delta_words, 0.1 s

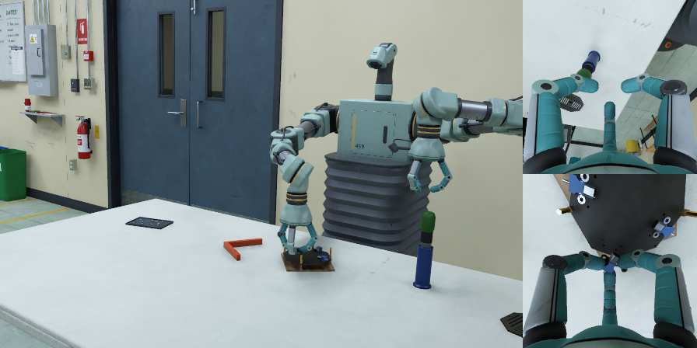R 111 488 1391, 1 100 0, 67 0 -74, 15, tips 0 -16 132, 18 9 132, -9 5 132. L 455 288 1360, 0 100 0, -20 0 98, 36, tips 0 26 132, 23 -13 133, -22 -13 133. Base. Camera 538, 1 18 98, 100 -3 0

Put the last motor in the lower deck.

R right 2 down 15 near 1 tipaway 0 close 15t500506497i489490490m503499499 L right 0 open 1t500500500i500500500m499500500 B500500500
